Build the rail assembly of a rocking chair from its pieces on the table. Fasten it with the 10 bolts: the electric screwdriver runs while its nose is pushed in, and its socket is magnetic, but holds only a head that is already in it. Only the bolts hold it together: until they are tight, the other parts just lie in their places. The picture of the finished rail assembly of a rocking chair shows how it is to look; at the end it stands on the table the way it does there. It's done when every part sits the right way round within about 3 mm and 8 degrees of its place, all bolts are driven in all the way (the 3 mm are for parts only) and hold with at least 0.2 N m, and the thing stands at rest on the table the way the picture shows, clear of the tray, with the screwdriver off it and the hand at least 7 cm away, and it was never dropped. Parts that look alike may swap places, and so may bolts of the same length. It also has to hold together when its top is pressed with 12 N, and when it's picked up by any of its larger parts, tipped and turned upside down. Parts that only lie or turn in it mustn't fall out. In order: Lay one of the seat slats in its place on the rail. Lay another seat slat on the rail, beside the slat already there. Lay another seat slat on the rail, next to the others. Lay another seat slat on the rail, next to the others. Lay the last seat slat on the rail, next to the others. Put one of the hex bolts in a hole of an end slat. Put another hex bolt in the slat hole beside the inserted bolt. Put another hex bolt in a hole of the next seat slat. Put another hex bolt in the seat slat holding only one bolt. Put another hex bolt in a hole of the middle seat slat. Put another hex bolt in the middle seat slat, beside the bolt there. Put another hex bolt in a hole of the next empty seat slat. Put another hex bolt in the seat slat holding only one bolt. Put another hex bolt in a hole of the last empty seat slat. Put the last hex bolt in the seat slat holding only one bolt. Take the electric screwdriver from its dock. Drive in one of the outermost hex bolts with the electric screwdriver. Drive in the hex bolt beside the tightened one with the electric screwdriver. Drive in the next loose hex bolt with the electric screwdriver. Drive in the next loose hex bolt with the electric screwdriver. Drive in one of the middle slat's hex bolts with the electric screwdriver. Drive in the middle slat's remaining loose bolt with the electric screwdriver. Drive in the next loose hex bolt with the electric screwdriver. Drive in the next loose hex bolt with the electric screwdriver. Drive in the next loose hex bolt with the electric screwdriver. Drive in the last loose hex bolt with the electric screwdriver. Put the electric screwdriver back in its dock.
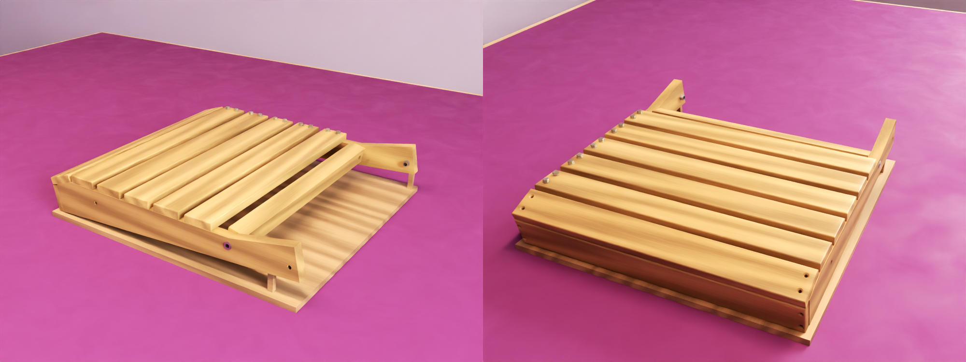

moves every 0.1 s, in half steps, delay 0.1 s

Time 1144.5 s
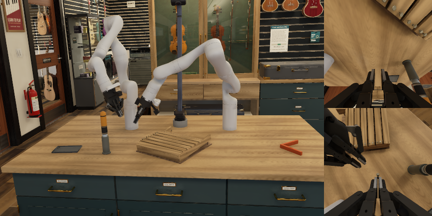C514 R435614669542590486439516422002e423483729 L455622672449586507486500401014e565524645

R525532511487464501500
R526536510487464499500
R526540510487462499500
R527542512488464499500
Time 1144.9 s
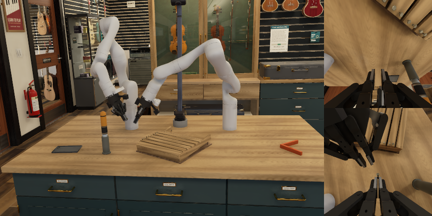C514 R440621670545589489459509409002e419484725 L455622672449586507486500401014e565524645

R526540510488466499500
R521534508488472499500
R516524506493480499500
R508514503496488500500
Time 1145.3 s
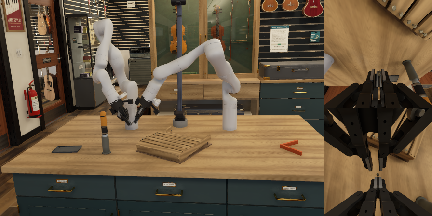C514 R446629672548587493483501401002e410489717 L455622672449586507486500401014e565524645

R503506501
hold
hold
hold
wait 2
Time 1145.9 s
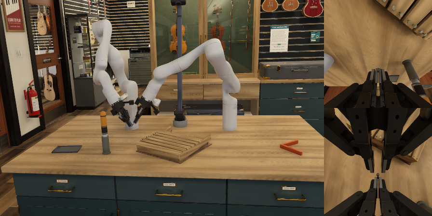C514 R446630672548588493485501401002e409489716 L455622672449586507486500401014e565524645

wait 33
L498506501
L496512500
L494514501
L492512501
L493510503
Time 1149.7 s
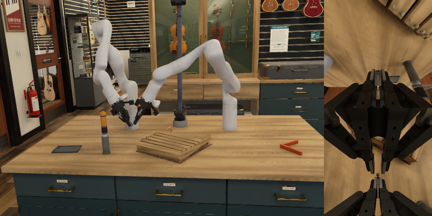C514 R446630672548588493485501401002e409489716 L454624672450586507486500401014e563525645

L495508502
L495504498500500500500
L497504499
hold
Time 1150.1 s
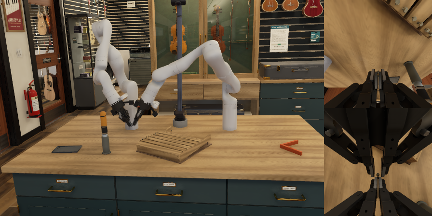C514 R446630672548588493485501401002e409489716 L453625673450586507486500401014e562526645

L500502500500500500492
hold
L500500500
hold
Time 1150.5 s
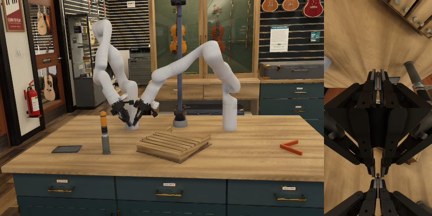C514 R446630672548588493485501401002e409489716 L453626673450586507486500401006e562526645

hold
L500500500500500500497
L500500500500500500505
hold
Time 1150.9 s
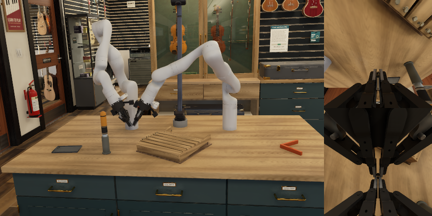C514 R446630672548588493485500401002e409489716 L453626673450586507486500401006e562526645

hold
hold
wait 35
R500500500500498500514
R500500500500498500505
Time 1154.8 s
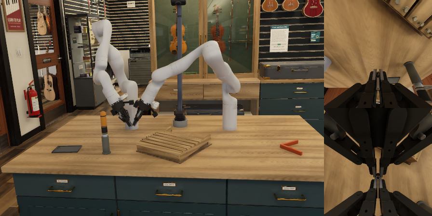C514 R446630672548588493485501401002e409489716 L453626673450586507486500401006e562526645

R500500500500500500500
hold
hold
hold
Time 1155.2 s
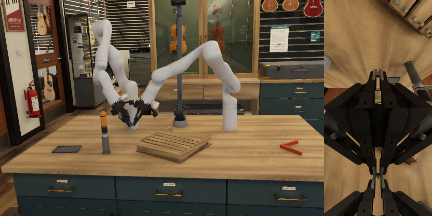C514 R446630672548588493486500401011e409489716 L453626673450586507486500401006e562526645

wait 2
R496494502
R492486501
R476474500498498505500 L502494499
R456466500494494511500 L508484499
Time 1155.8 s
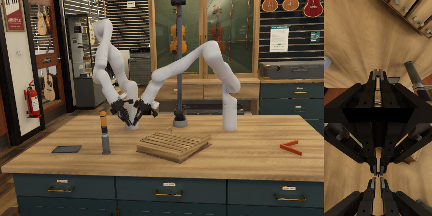C514 R445628672548588493486500401011e410488717 L453626673450586507486500401006e562526645

R439470496491492519500 L518472501503496497500
R431484492489488525500 L527468507507488490500
R426496487487484530500 L534468511510478487500
R424504488488484532500 L537476514510474483500
